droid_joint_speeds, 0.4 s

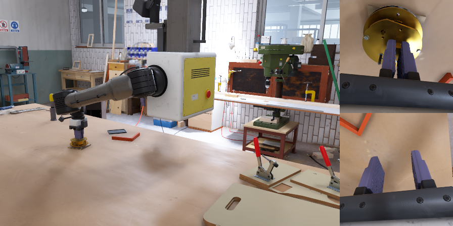R joints 83 60 -87 120 90 -90 80, 428 -270 211, -8 3 -100, -34 -94 0, 46. L joints 73 19 -92 69 78 -77 -113, 611 104 60, 0 0 -100, 27 -96 0, 8. Torso joints 318. Base. Camera -716 1106 557, 56 -80 -22, -81 -58 1

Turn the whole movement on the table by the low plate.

[0.00, 0.00, 0.00, 0.00, 0.00, 0.00, 0.00, 0.52, 0.00, 0.00, 0.00, 0.01, 0.00, 0.00, -0.06, 0.76, 0.000, 0.000, 0.000, 0.000]
